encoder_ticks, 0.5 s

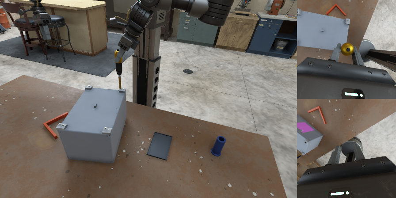R joints 108 59 -109 119 -69 7 -17, 469 -333 358, 11 21 -97, -19 -96 -23, 39. L joints 86 50 -80 124 -69 -1 96, 478 191 370, 17 -44 -88, -93 -37 0, 34. Torso joints 878. Base. Camera 1058 660 678, -72 -38 -58, -50 87 5
3279,2715,805,3404,1265,2129,1853,39,3029,2615,1138,3460,1259,2039,3138,34,878,0,0,2048

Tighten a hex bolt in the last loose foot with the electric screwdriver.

3279,2714,805,3404,1265,2129,1853,39,3029,2615,1138,3459,1259,2040,3137,0,878,0,0,2048
